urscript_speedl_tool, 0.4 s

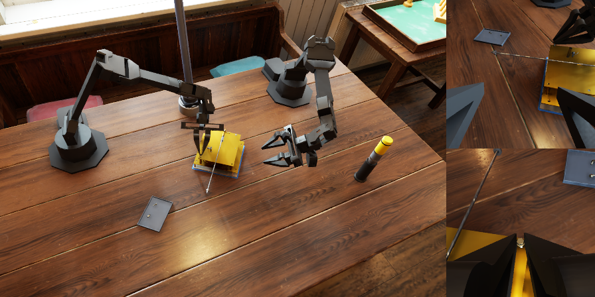R -10 915 702, -1 66 -75, -100 -2 0, 6. L 199 813 622, -83 56 -6, 0 10 100, 60. Camera 1001, 6 78 62, 100 -7 0

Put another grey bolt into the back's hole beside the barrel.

speedl(in_tool([-0.004, -0.001, 0.003, 0.00, 0.00, 0.00]), a=5) # right
rq_move(255) # right
speedl(in_tool([0.000, 0.000, 0.000, 0.00, 0.00, 0.00]), a=5) # left
rq_move(25) # left
